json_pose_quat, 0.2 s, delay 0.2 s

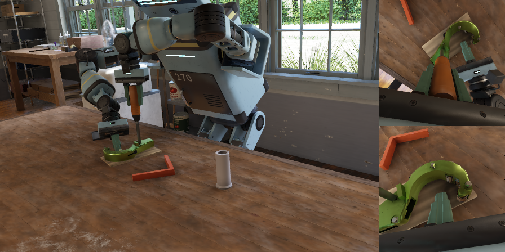R 536 12 781, 36 68 -64, 89 -46 1, 0. L 468 59 954, 1 1 -100, 49 -87 -1, 32. Base. Camera 1262 1144 1264, -67 -68 -30, -70 71 -7
{"right": {"position": [0.536, 0.012, 0.781], "rotation": [0.218, -0.773, -0.470, -0.366], "gripper": 0.000}, "left": {"position": [0.468, 0.059, 0.954], "rotation": [0.006, -0.968, -0.251, -0.005], "gripper": 0.032}, "base": [0.000, 0.000, 0.000]}

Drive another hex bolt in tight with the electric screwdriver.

{"right": {"position": [0.536, 0.012, 0.773], "rotation": [0.215, -0.777, -0.470, -0.359]}, "left": {"position": [0.469, 0.059, 0.947], "rotation": [0.004, -0.968, -0.251, -0.004], "gripper": 0.000}}
